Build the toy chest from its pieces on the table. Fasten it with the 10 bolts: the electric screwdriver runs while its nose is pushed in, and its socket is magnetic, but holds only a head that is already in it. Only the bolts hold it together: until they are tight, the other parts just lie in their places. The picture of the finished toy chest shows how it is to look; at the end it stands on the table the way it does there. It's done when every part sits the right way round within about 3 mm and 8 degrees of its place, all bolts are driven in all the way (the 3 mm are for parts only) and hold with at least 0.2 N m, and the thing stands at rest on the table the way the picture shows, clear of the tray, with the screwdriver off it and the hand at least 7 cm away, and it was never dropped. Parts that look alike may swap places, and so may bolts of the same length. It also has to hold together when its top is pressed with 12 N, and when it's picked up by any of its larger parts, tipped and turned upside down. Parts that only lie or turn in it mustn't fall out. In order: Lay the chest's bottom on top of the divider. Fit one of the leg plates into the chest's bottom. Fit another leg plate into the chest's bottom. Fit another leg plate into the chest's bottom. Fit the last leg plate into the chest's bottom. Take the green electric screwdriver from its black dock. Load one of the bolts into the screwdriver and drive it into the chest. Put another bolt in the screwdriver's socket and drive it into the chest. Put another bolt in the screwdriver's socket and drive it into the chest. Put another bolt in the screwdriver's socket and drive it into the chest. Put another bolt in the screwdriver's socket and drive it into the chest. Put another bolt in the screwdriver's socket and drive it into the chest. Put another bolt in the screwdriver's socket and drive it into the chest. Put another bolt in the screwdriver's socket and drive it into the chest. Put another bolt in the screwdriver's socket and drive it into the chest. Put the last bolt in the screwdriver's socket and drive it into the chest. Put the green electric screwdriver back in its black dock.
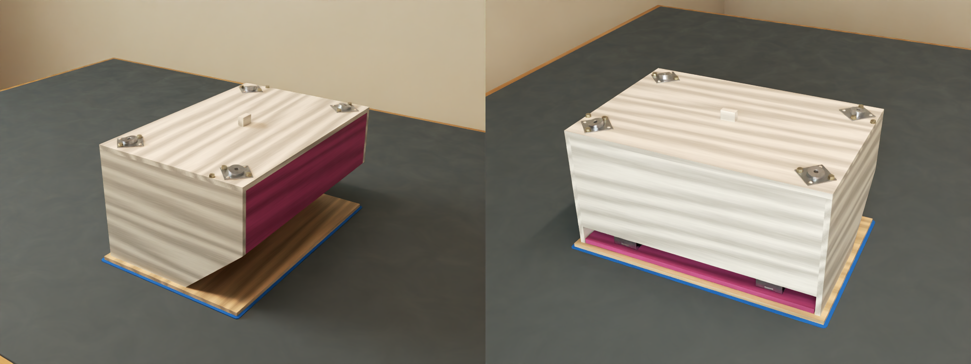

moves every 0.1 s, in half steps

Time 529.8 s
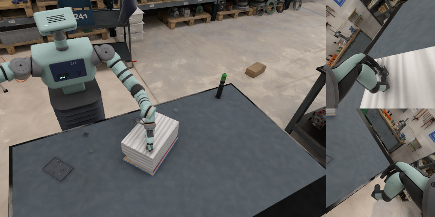C543 R322717379500600500571500430012t515522591i514557591m505537562e263672455 L494748433499600501479499598011t514478591i514444591m506464562e472723525

hold
Li500498500
hold
Lt500499500i500501501
Lt500498499i500502500
Lt500496499i500504499m500500498
Lt501494498i501505498m500500497
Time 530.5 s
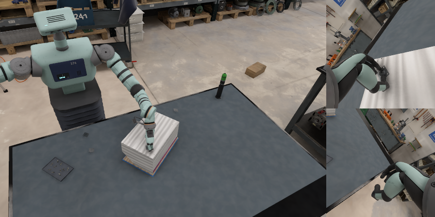C543 R322717379500600500571500430012t515522591i514557591m505537562e263672455 L494748433499600501479499598009t514476590i515446591m506464562e472723525

hold
Lt500498500i500502500m500500497
Lt500499500m500500497
hold
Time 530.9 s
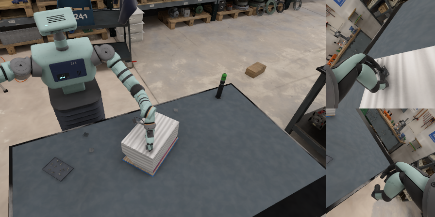C543 R322717379500600500571500430012t515522591i514557591m505537562e263672455 L494748433499600501479499598005t514473590i515447590m506464558e472723525

Lt500498500i500502500m500500498
Lm500499498
Li500502500m500499499
Lt500497499i500503500
hold
Lt501497499
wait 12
L500498502
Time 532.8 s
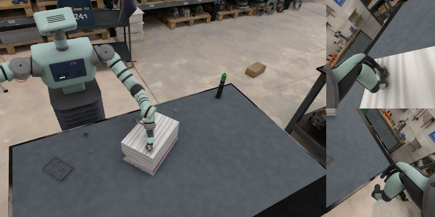C543 R322717379500600500571500430012t515522591i514557591m505537562e263672455 L494748433499600501479499598005t514473590i515448591m506463556e472723525

L500494502
L500490502
L502488502t500496498i501504498
L504488498500498500500t500495498i501505498m500500499
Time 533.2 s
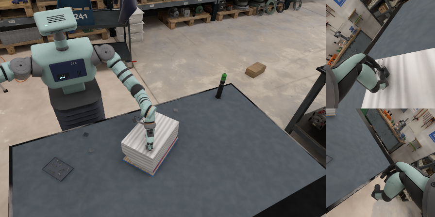C543 R322717379500600500571500430012t515522591i514557591m505537562e263672455 L494746433499600501479499598005t515473590i515448591m506463556e472722525

L506490492m500500498
L508492484500496498500
L510492478500494498500m500500498
L511494476500496500500
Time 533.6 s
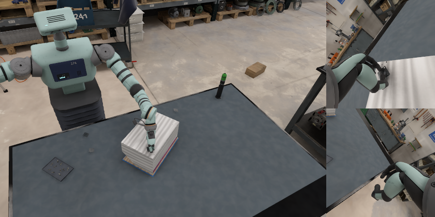C543 R322717379500600500571500430012t515522591i514557591m505537562e263672456 L496745428500600502476498597005t514473590i515448592m506463554e472719521

L512496478500496500500
L510496482498496500500i501505497
L508496488498496500500
L504500496
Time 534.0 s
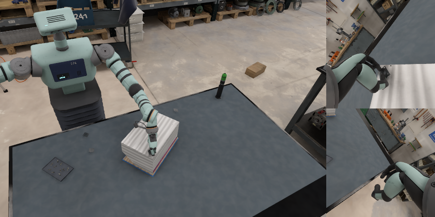C543 R322717379500600500571500430012t515522591i514557591m505537562e263672456 L498745424499600502473498596005t514473590i515448591m506463553e471715516

L502500500
L502500500
L500502502
L500502504
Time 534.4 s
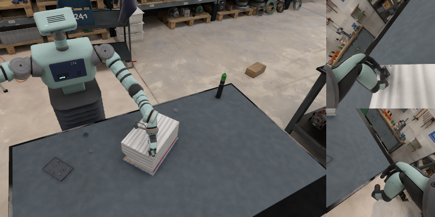C543 R322717379500600500571500430012t515522591i514557591m505537562e263672456 L498746424499600501473499596005t514473590i515448591m506463553e471715516

L502502504500498500500
L502500504500496500500
L498500504500496500500
hold
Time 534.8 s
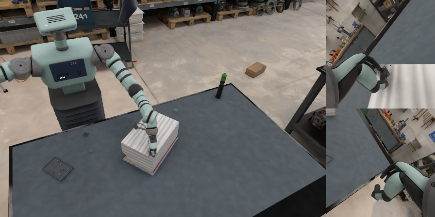C543 R322717379500600500571500430012t515522591i514557591m505537562e263672456 L498747424499600501471498596005t514473590i515448591m506463553e470716516

L498498504
L498498502500502500500
L498498500500504500500
L500498500500506500500
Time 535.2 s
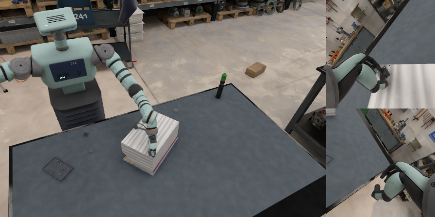C543 R322717379500600500571500430012t515522591i514557591m505537563e263672456 L498747424499600502473498596004t514473590i515449591m506463553e470715516

L502498500500506500500
L502498502500506500500i501504499
L502498504t501495498
L502498506
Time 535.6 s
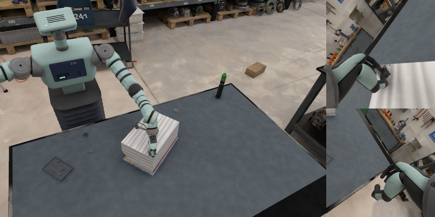C543 R322717379500600500571500430012t515522591i514557591m505537563e263672455 L498747424499600502476498597004t515472590i516449591m506463553e470715515

L500498506
L498498506498498500500i500504498
L496498506498496500500t500497499
L498498502500494500500i500502500
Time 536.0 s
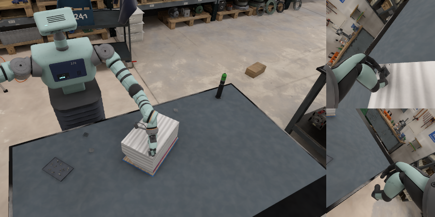C543 R322717379500600500571500430012t515522591i514557591m505537563e263672456 L498747424499600501474499597000t515470589i516453589m506463553e471716516

L498498498500494500500m500500501
L500498498i500498501m500500502
Lt500500501m500500504
hold
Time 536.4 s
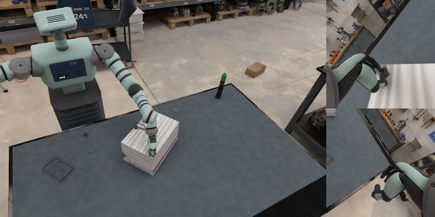C543 R322717379500600500571500430012t515522591i514557591m505537563e263672455 L498747424499600501472499596001t514471590i516451590m506463556e470716516

L500500502500502500500m500500503
Lt500501500i499498501m500501503
Lt500504501i499496501m500501504
L502496502t500506502i499494501m500500504
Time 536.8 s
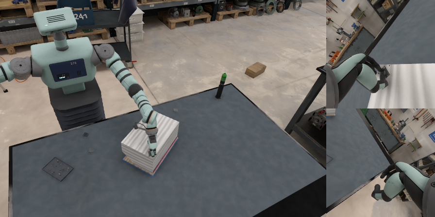C543 R322717379500600500571500430012t515522591i514557591m505537563e263672455 L498747424499600501473499596004t514473590i515449591m506464560e470716516

L502494502t500503500i499496501m500500502
L502490504t500503500i499495501m499500502
L500488504
Li500498500
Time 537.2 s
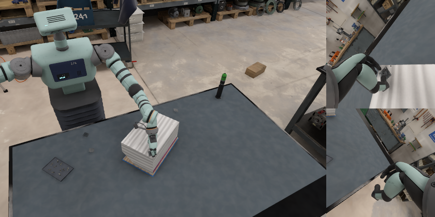C543 R322717379500600500571500430012t515522591i514557591m505537563e263672456 L498746423499600501473499596010t514477591i514444592m505464562e471715516

L500494504
hold
hold
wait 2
L502494504
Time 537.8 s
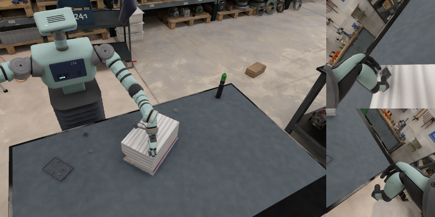C543 R322717379500600500571500430012t515522591i514557591m505537563e263672456 L498746424499600501473499596011t514477591i515444592m505464562e471715516

L504490504t500501500
L508484504
L510478506
L510478506
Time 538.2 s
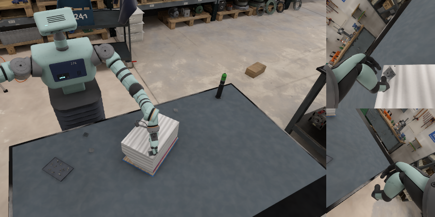C543 R322717379500600500571500430012t515522591i514557591m505537563e263672456 L500742424499600501473499596012t514478591i515444592m505464562e471714516

L510482506
L508488506
hold
hold
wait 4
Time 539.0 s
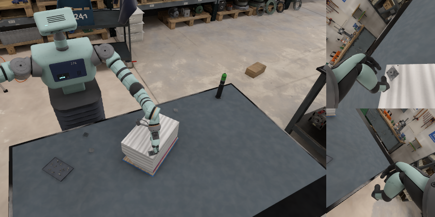C543 R322717379500600500571500430012t515522591i514557591m505537563e263672456 L501741424499600501473499596012t514478591i515444592m505464562e472712515

hold
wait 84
L496492510
L494486518500502500500
L491480534
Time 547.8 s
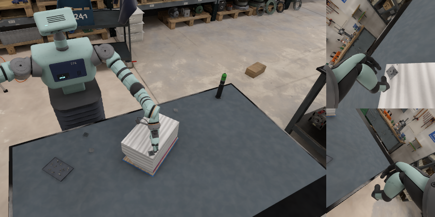C543 R322717379500600500571500430012t515522591i514557591m505537563e263672456 L500739427500600501474499597012t514478591i515444592m505464562e473714517

L487476552500504500500
L482470570500506500500
L474468587500506502500
L472468599502508502500
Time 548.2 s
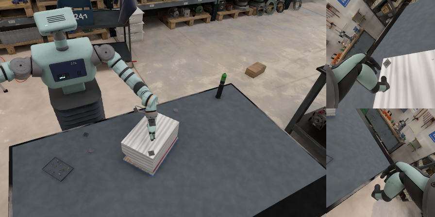C543 R322717379500600500571500430012t515522591i514557591m505537563e263672456 L495733443500600500478500597012t514478591i515443592m505464562e476721529

L472470605502508502500e516526572
L470472603502508502500
L470470601502508502500
L470472601502508502500
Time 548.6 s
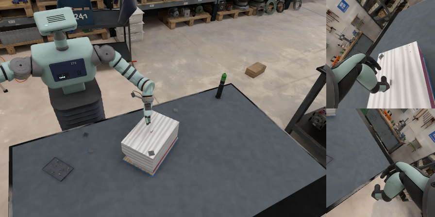C543 R322717379500600500571500430012t515522591i514557591m505537563e263672455 L489727465500600500483500599012t514478591i515443592m505464562e480725546

L470476603502508502500e518496582
L470476601502508502500
L472476595502508502500e514486580
L476478585504506502500
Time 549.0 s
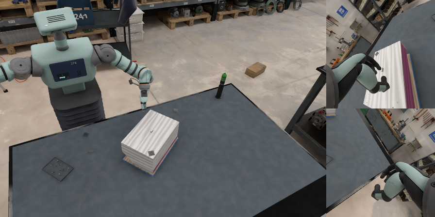C543 R322717379500600500571500430012t515522591i514557591m505537563e263672455 L483722486501600500489500599012t514478591i515443592m505464562e484724565

L480480570504506502500e507484558
L483484550
L489490532502502502500
L494492518
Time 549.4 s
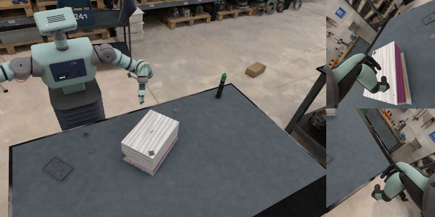C543 R322717379500600500571500430012t515522591i514557591m505537563e263673455 L480720495500600501491499600012t514478591i515443592m505464562e484721575

hold
hold
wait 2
Rt500499500i500500501
Rt500497504i499504507
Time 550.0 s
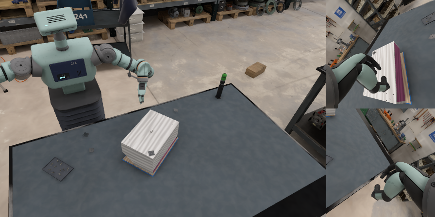C543 R322717379500600500571500430012t515522591i514557592m505537563e263673455 L479719496500600501491498600012t514478591i515443592m505464562e485721576

Rt500487512i498515513
Rt500478514i498526512
Rt499472508i500524506
Ri501517500
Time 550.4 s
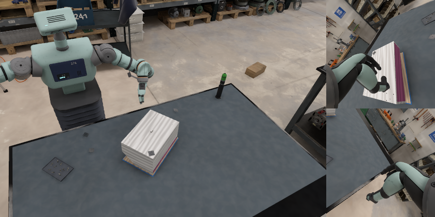C543 R322717379500600500571500430045t514502605i512582605m505537563e263673455 L479719496500600502491498600012t514478591i515443592m505464562e485721576

Rt499489499
Rt499494499i500503499
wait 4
R502500506t500501500
R506504514500498500500
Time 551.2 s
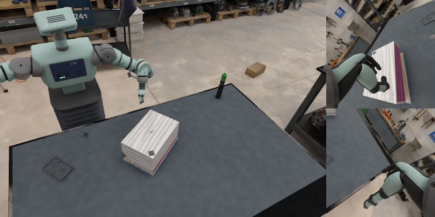C543 R322718379500600500571500430060t513489603i513588604m505537563e263673455 L479719495500600502491498600012t514478591i515443592m505464562e485721576

R515510526500496500500t500502501i500499501
R523516540500494500500
R533526555500492500500t500505501
R544534569500490500500t500503501i500498501
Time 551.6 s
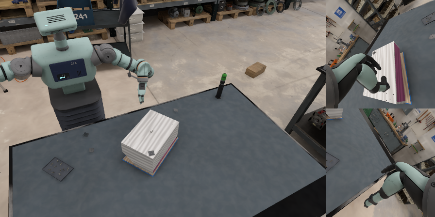C543 R327722387500600499574500433057t513492604i513587604m505537563e261672458 L479719495500600502491498600012t514478591i515443592m505464562e485721576

R548538579500488500500t500504501i500495501
R552540583500488498500t500508502i500489503m500500499
R552542583502488498500t500516502i500483502m500500497
R550542581502486500500t500525501i501476501
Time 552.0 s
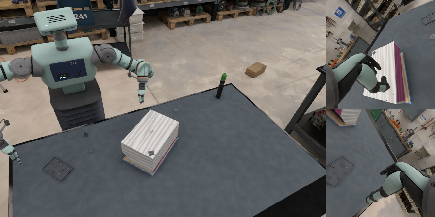C543 R338732405500600499580499439044t513500606i513577607m505537562e260673459 L479719496500600502491498600012t514478591i515443592m505464562e485720576

R548542579500486500500m500500497
R548540579500488500500t501519498i501482498m500500497
R550542583502488500500t500493498i499508498m500500503
R550544585502488500500t500484498i499517498
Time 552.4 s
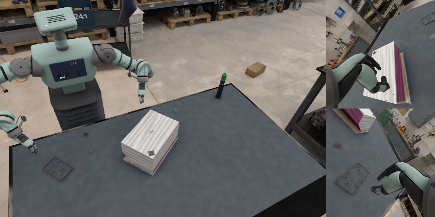C543 R350741422500600499585500447012t514522605i514556606m506537559e261680457 L479719496500600502491498600012t514478591i515443592m505464562e485720576

R552544585500488500500t499498499i499502499
R554542583500486498500t500500499i500499499
R556544583500486498500t500498500i500502500
R556544583500488500500t500493500i500508500
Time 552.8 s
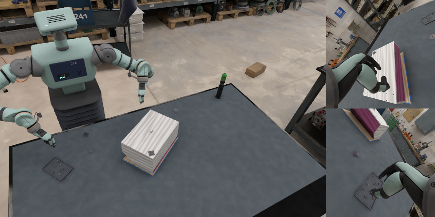C543 R362752440500600499590499456024t513514604i513564605m505537562e267694453 L479719496500600502491498600012t514478591i515443592m505464562e485720576

R554542581500488500500t500496500i500504500
R552544583500488500500t500498500i500502500
R550544583500488500500i500499500
R548544583500488500500
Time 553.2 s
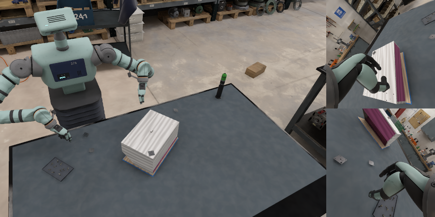C543 R374762458500600499593500464032t513509605i513570605m505537562e278712453 L480719496500600502491498600012t514478591i515443592m505464562e485720576

R548544583500488500500t500501500
R550540581500488498500i500499500
R546534573500488498500t500502500i500498500
R537528561500490500500t500507500i500493500m500500499e548542517
